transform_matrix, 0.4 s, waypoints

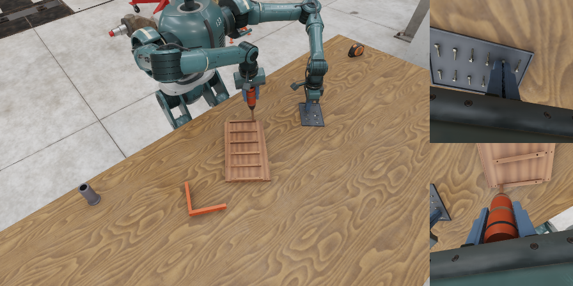R 345 32 165, 1 13 -99, -57 -81 -11, 36. L 446 297 15, 0 0 -100, -73 68 0, 2. Base. Camera 920 -545 851, -54 36 -76, 62 78 -7
right matrix: 0.820 -0.572 0.009 0.345 -0.568 -0.813 0.130 0.032 -0.067 -0.112 -0.991 0.165; gripper: 0.036
left matrix: -0.685 -0.729 0.003 0.446 -0.729 0.685 0.002 0.297 -0.004 -0.001 -1.000 0.015; gripper: 0.002
base: 0.000 0.000 0.000

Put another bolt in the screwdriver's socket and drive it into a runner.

right matrix: 0.819 -0.574 0.004 0.345 -0.537 -0.763 0.360 -0.001 -0.204 -0.298 -0.933 0.159; gripper: 0.000
left matrix: -0.685 -0.729 0.003 0.445 -0.729 0.685 0.002 0.296 -0.003 0.000 -1.000 0.025; gripper: 0.000
